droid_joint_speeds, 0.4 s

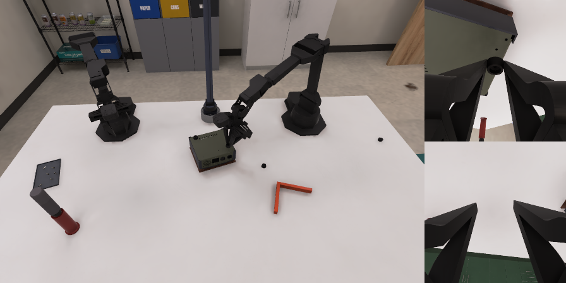R joints 27 -26 123 1 68 3, 299 -346 189, 22 12 -97, -40 92 3, 40. L joints 58 11 100 1 49 -1, 301 73 111, 17 -30 -94, 86 52 -1, 18. Camera 974 6 810, -70 0 -71, 2 100 -2

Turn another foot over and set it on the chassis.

[0.03, -0.03, 0.04, -0.06, -0.04, -0.07, 0.40, 0.00, 0.01, 0.00, -0.02, 0.00, 0.00, 0.76]
